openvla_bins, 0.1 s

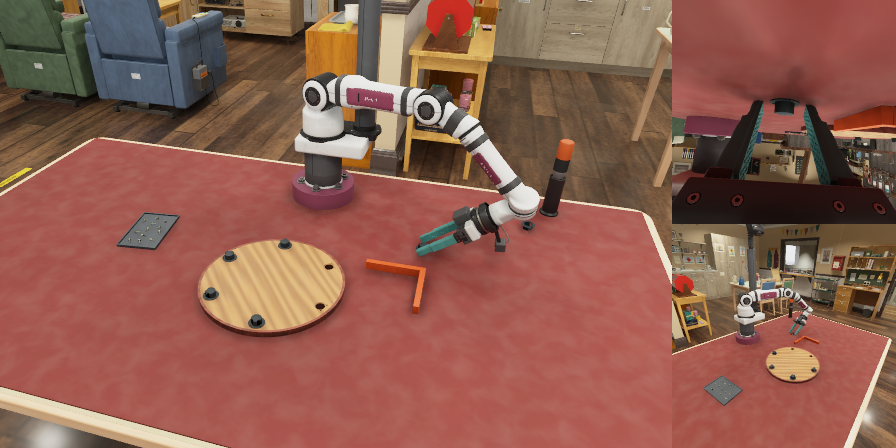R 207 48 1242, -78 38 50, -27 52 -81, 46. Camera 724, 1 -84 -54

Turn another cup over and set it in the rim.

128 127 127 128 132 124 147
